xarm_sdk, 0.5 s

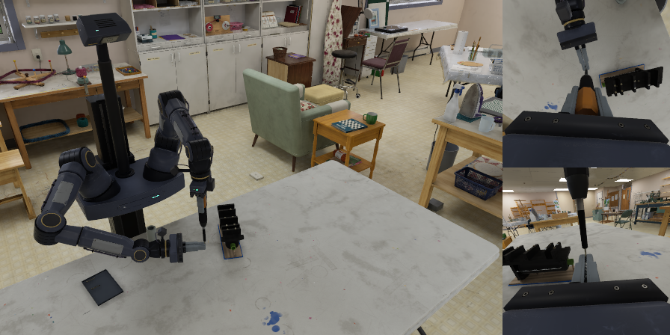R 582 69 128, 43 90 -6, 90 -43 -1, 2. L 587 79 308, 0 0 -100, -71 71 0, 28. Base. Camera 1550 -423 1081, -70 52 -50, 59 81 1
right.set_servo_cartesian([581.8, 69.0, 127.7, -175.1, -86.5, 59.9])
right.set_gripper_position(13)
left.set_servo_cartesian([586.7, 78.6, 308.1, -180.0, 0.1, -134.9])
left.set_gripper_position(215)
base.move(0.0, 0.0, 0.0)

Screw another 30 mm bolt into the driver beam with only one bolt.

right.set_servo_cartesian([582.0, 69.0, 127.7, -174.9, -86.5, 59.6])
right.set_gripper_position(3)
left.set_servo_cartesian([585.4, 77.8, 307.8, -180.0, 0.3, -76.4])
left.set_gripper_position(0)
